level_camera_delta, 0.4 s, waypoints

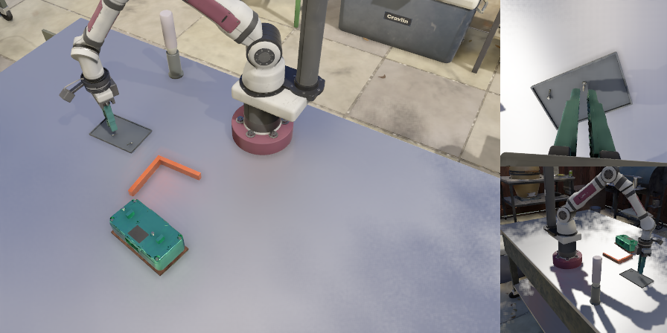R -387 891 891, 0 100 0, -56 0 83, 10. Camera 936, -1 77 64, 100 1 0

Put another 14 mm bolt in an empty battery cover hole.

R490531494500498501500
